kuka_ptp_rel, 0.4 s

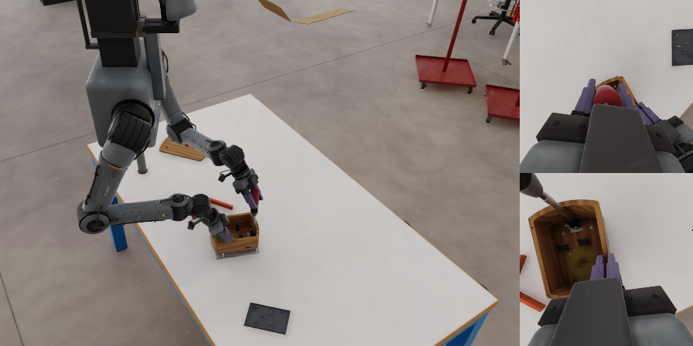R joints -32 8 -16 119 11 -57 -2, 329 -180 868, 47 6 -88, 14 -99 0, 8. L joints 14 1 -53 100 7 -83 16, 435 -100 980, 41 -22 -88, -51 -86 -3, 39. Torso joints 568. Base. Camera 326 -1477 2277, 7 76 -64, 100 -7 3

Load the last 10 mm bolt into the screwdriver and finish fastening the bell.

R: GRIP(8.8)
L: PTP_REL {A1 -0.12, A2 0.00, A3 0.07, A4 -0.52, A5 -0.04, A6 0.60, A7 -0.05}
L: GRIP(0.3)
